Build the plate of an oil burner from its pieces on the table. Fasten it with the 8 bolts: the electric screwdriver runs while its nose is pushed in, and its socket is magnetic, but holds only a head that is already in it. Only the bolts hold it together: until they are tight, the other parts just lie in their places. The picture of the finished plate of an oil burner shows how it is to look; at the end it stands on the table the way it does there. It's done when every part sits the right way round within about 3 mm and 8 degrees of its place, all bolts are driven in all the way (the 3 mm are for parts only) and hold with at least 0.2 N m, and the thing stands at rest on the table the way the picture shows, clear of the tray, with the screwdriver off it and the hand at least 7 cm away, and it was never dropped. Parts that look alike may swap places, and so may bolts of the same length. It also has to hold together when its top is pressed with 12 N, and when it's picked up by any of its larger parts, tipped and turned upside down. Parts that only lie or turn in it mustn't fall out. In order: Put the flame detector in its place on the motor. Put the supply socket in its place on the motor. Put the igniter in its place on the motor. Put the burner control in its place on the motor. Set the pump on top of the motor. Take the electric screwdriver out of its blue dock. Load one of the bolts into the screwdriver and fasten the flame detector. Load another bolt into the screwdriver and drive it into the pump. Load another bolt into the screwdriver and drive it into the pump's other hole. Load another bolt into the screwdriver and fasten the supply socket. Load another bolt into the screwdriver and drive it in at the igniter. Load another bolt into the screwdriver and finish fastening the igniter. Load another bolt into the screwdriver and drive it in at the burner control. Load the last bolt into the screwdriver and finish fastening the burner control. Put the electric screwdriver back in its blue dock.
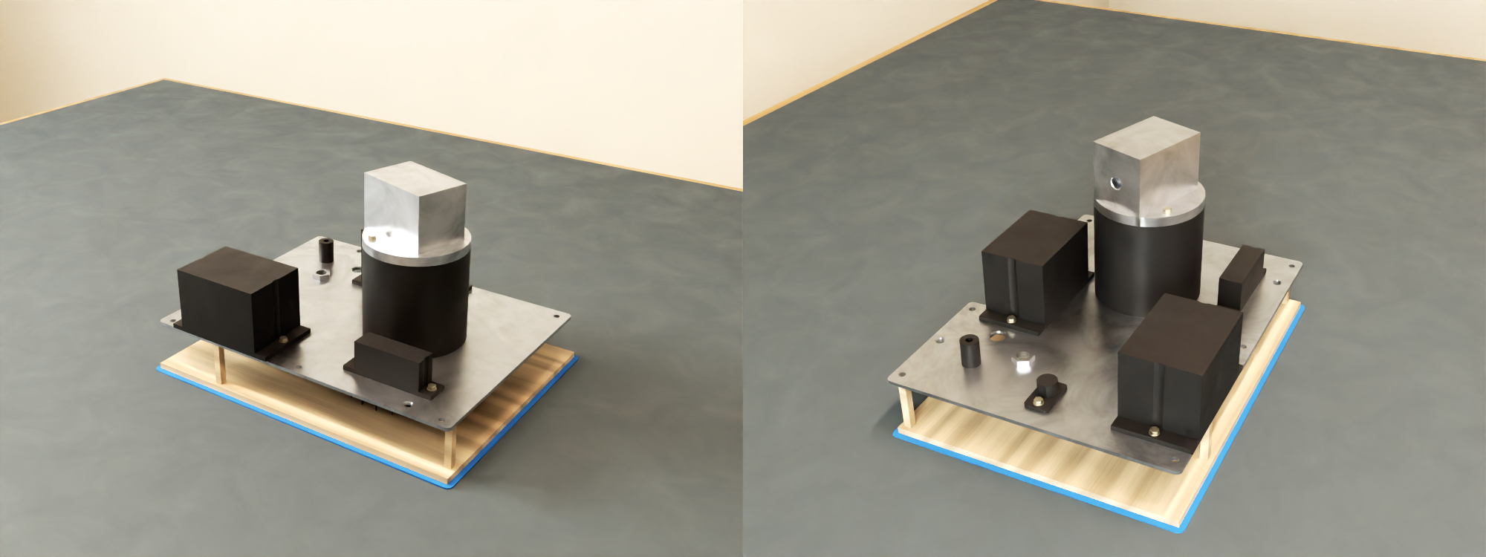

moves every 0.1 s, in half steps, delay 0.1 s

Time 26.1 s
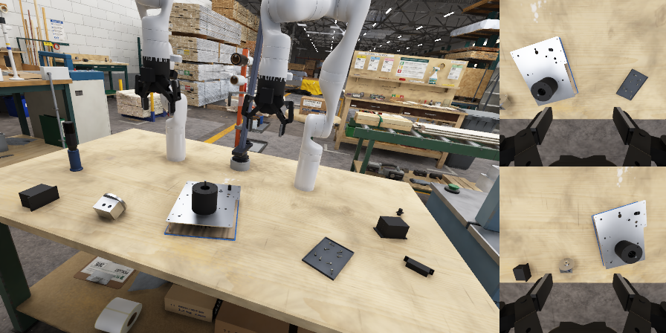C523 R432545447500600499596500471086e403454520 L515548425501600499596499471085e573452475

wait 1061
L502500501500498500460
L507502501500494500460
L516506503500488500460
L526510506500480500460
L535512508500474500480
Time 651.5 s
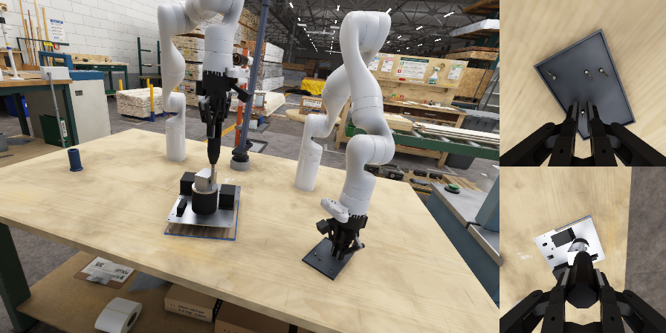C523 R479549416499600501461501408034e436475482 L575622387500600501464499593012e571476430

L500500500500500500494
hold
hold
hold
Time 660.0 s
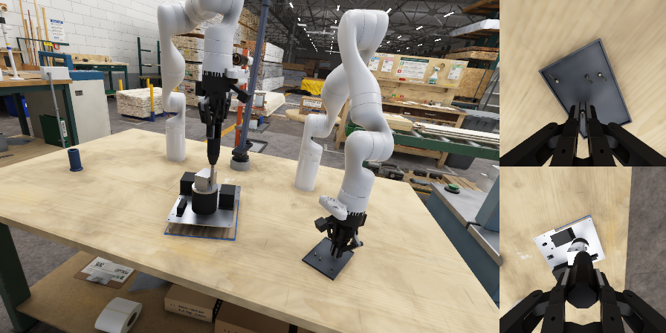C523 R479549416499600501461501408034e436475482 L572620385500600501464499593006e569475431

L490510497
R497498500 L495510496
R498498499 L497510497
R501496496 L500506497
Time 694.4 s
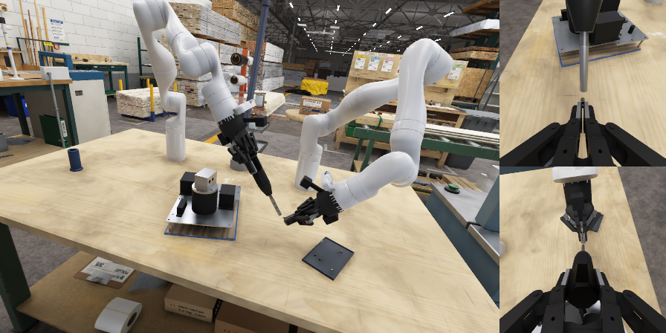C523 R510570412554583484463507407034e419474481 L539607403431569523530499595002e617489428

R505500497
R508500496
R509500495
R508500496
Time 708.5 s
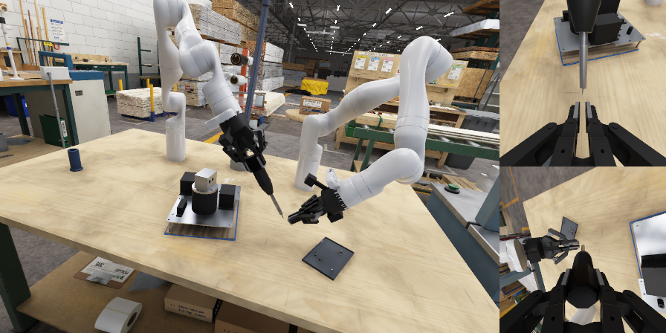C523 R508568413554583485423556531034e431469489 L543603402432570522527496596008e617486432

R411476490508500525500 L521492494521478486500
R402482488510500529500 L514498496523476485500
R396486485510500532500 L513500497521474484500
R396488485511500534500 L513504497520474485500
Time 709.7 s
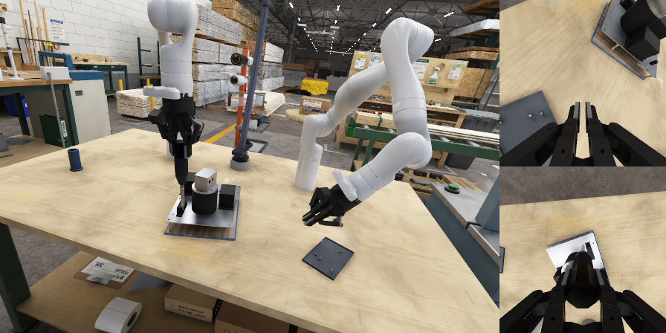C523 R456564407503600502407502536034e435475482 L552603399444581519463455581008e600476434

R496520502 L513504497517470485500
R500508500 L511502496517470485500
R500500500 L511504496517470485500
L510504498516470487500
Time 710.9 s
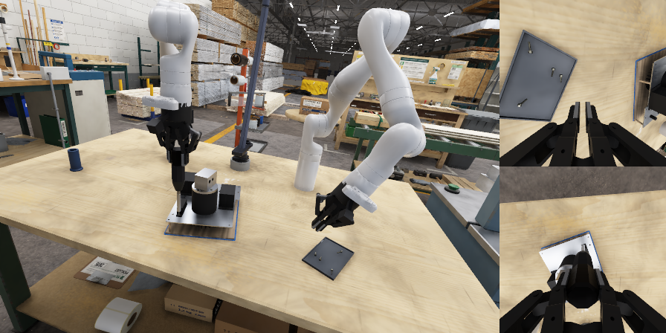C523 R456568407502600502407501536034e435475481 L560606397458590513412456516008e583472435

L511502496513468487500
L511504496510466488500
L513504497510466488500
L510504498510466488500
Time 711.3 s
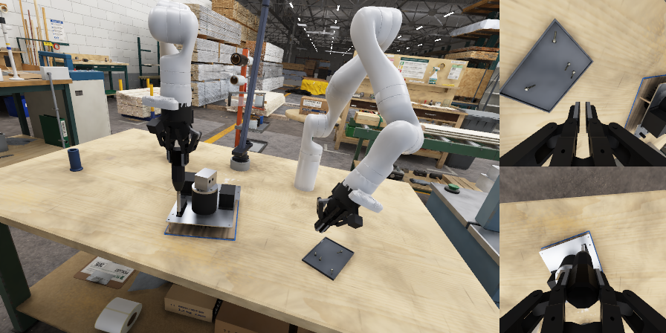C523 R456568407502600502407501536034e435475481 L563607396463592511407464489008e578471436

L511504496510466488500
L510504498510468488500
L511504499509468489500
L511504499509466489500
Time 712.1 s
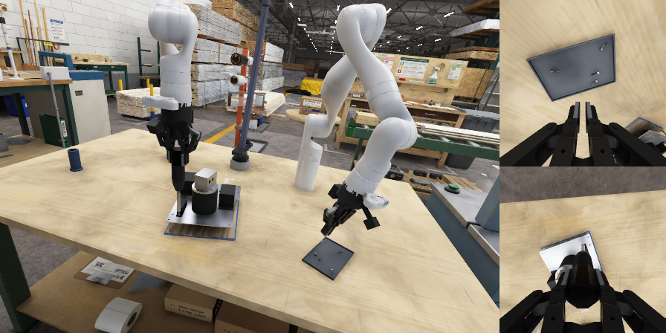C523 R456568407502600502407501536034e435475481 L568608395474596508422483440008e568471436

L511502496506464489500
L511502496506464489500
L510504498506466489500
L513504497504466488500
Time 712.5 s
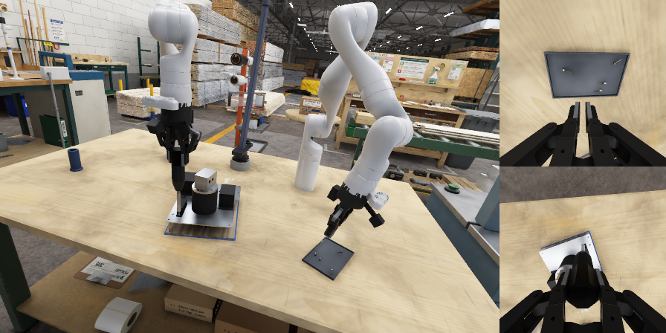C523 R456568407502600502407501536034e435475481 L570609395479598506440492420008e563471437

L510504498503464490500
L511504499503464490500
L510504498503464490500
L511504496502464491500
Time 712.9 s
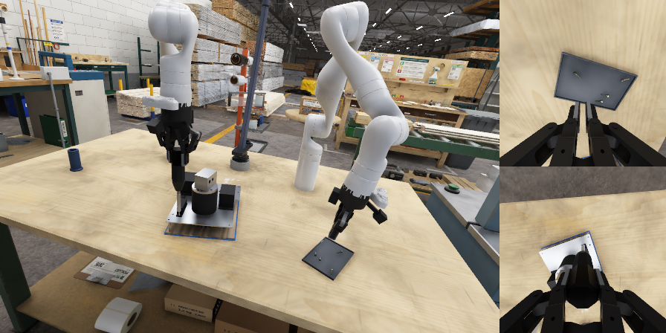C523 R456568407502600502407501536034e435475481 L572610395485599504463498407008e557472437

L513504497502466491500
L513504497502466491500
L508502496500464490500e463510501
L511504496500464490500
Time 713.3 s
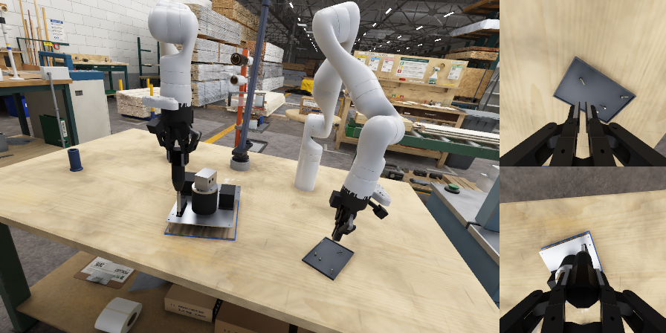C523 R456568407502600502407501536034e435475481 L575610394491600502490501401008e551473437

L510506498499464492500
L511508499499466492500
L508508496499470492500
L510512498499476494500
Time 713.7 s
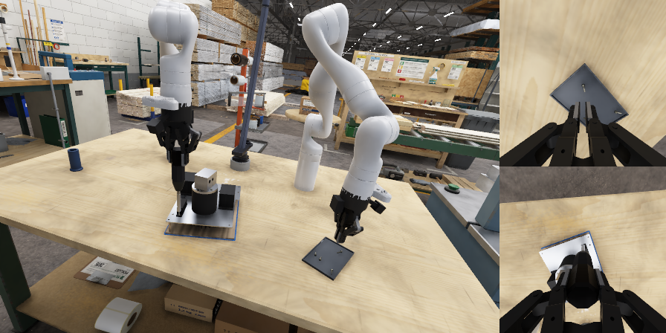C523 R456568407502600502407501536034e435475481 L577612394497600500516500401008e545476437

L507518501500482497500
L503520500500490497500
L501518498
L500512500500500500500
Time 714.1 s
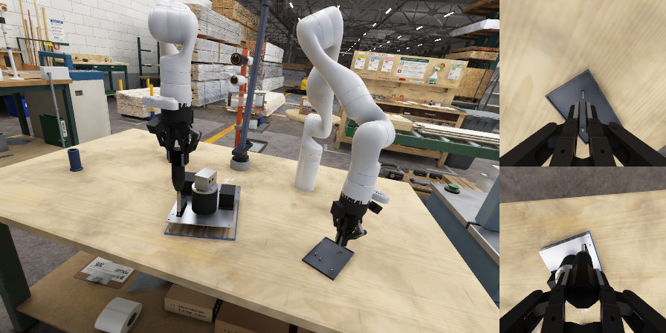C523 R456568407502600502407501536034e435475481 L578615393500600499527499404008e543478434

hold
hold
hold
hold
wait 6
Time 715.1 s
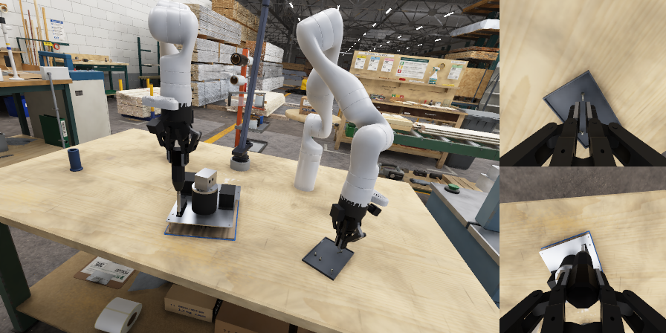C523 R456568407502600502407501536034e435475481 L578616393500600499527499404008e543479434

hold
hold
hold
hold
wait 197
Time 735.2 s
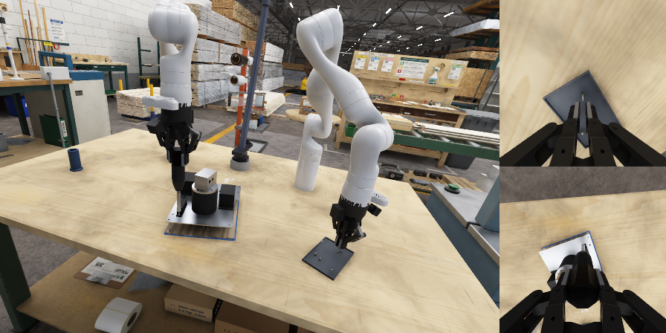C523 R456568407502600502407501536034e435475481 L578616393500600499527499404008e543479434

hold
hold
hold
hold
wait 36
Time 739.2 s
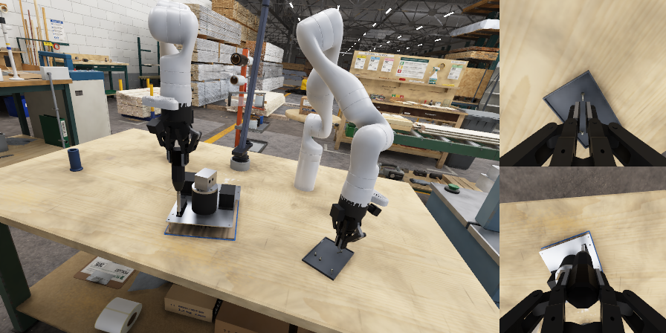C523 R456568407502600502407501536034e435475481 L578616393500600499527499404008e543479434

hold
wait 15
L500502500500498500500
R500498503 L500504500500496500500
R499500504 L500510500500492500500
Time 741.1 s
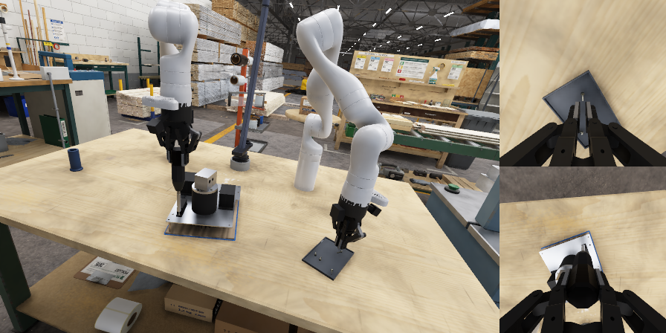C523 R456568407502600502407501536034e435475482 L578617393500600499529499404008e543479434

R499500504 L498514499500488500500
R499500504 L500518500500488500500
R499498504 L500518500498492499500
R500498503 L500518500
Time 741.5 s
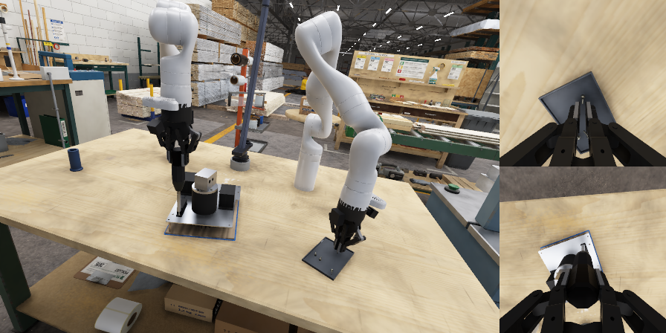C523 R456568408502600502407501536034e435475482 L578620393500600499536499407008e542481432

L498514499500498500500
R500502500 L501510498
hold
R500502500 L500504500
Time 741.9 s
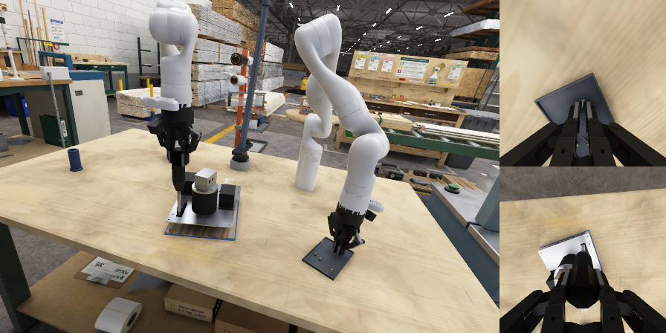C523 R456569408502600502407501536034e435475482 L578622393500600499537499407008e542482430

L500504500500500500495
R497498500
hold
hold
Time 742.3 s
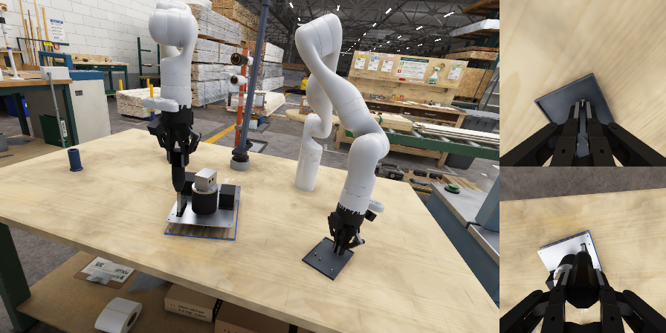C523 R455569408502600502407501536034e435475482 L578622393500600499537499407001e542482430

R500496497
R503498497
R506498499
R505500504
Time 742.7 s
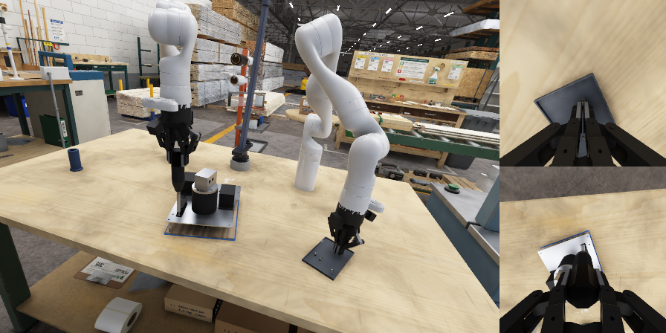C523 R456569408502600502407501536034e435475482 L578622393500600499537499407001e542482430

R501500506500500500500
hold
R497500500
R498502499
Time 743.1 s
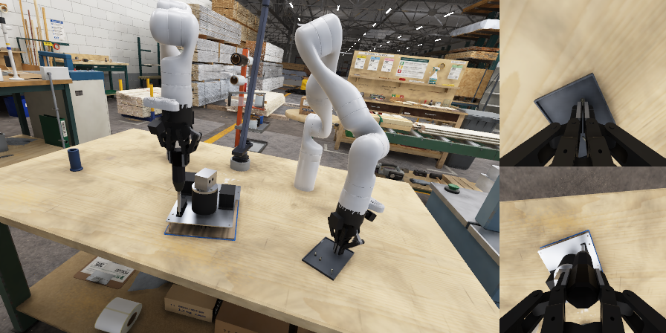C523 R456569409502600502407501536034e435474483 L578622393500600499537499407001e542482430

R498504499
hold
hold
hold
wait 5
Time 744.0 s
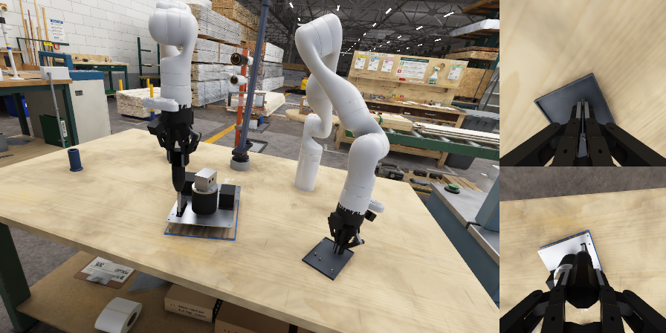C523 R456569408502600502407501536034e435475482 L578622393500600499537499407001e542482430

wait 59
L500500500
R500500500 L500490500
R500496500 L499478502500504500500
L497472500500514503500
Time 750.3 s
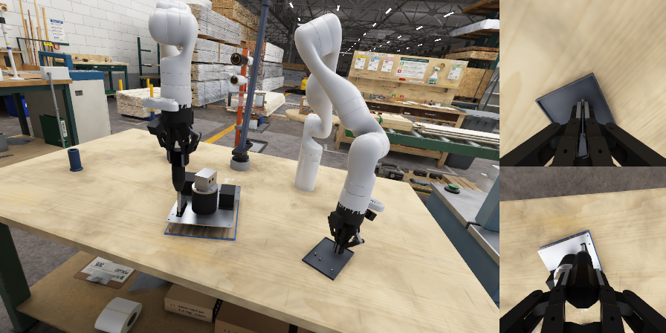C523 R456569408502600502407501536034e435475482 L578620393500600499536499407001e542481432

R500496500 L493476502501522506500
L489482501502530507500
R498498499 L487488503502534507500
L486492504501536508500
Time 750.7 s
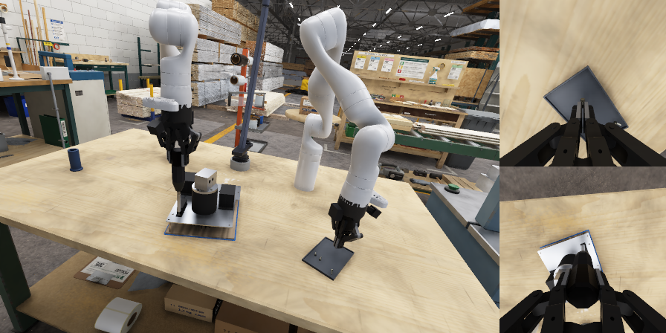C523 R455569408502600502407501536034e435475482 L576616394496600500516501401001e547477434

R500500500 L489496504500536510500
R500498500 L486496504500538510500
R497498500 L487496503498538509500
R498496499 L487496503498536509500
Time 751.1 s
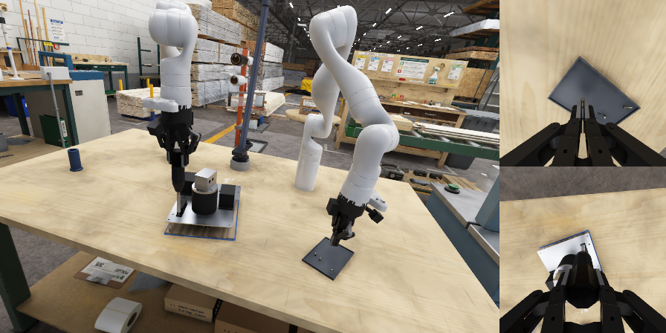C523 R455569408502600502407501536034e435475482 L573615394489599502487501401001e553475434

R501496496 L487498503498534509500
R504498498 L486498504498536509500
R504498501 L486498504497536510500
R502496504 L486496504497536510500
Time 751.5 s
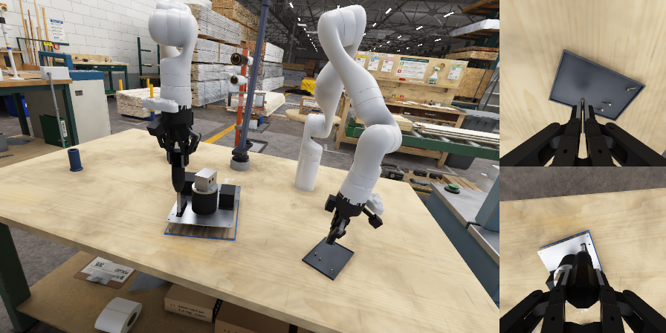C523 R456570408501600503407500536034e435475482 L570615395484599504461497408001e559474434

R499494504 L486496504495536509500
R496498502 L486496504494536511500
R497500497 L489496504494534511500e520498498
R500502497 L489496504494534511500
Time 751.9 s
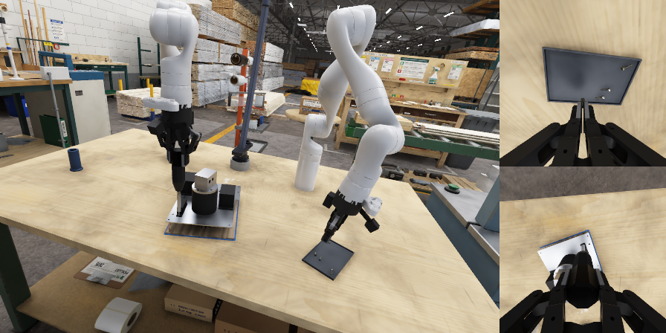C523 R455569408502600502407501536034e435474482 L567614396478597506438490422001e564473434

L487498503494536511500
L487498503494536511500
R500496500 L486496504494534511500
L488498506494534511500
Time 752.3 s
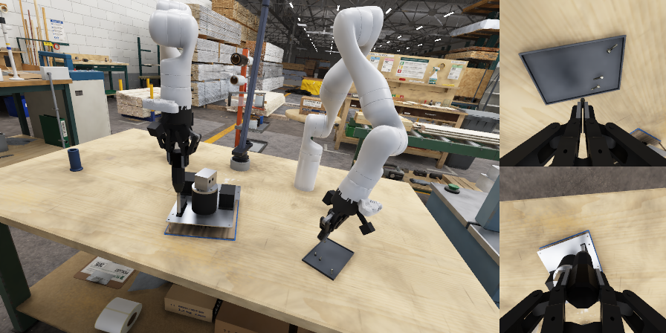C523 R455570408502600502407501536034e435475482 L564614396472596508420482442001e569473434

L487496503491534511500
L487496503491534511500
L488496506491534511500
L489498504490534512500
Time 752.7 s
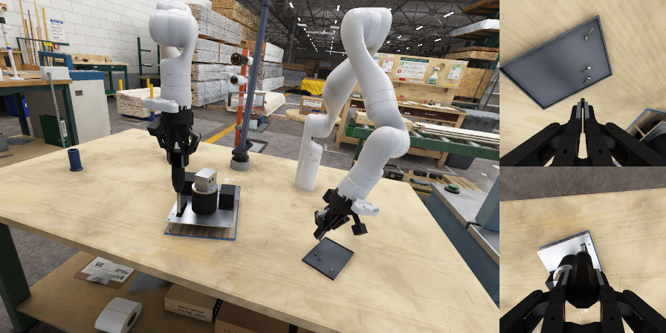C523 R455570408502600502407501536034e435475482 L562613397467594510410472466001e574473433

L487498503490534512500
L486498504490534512500
R500498500 L486496504490534512500
L489496504490534512500
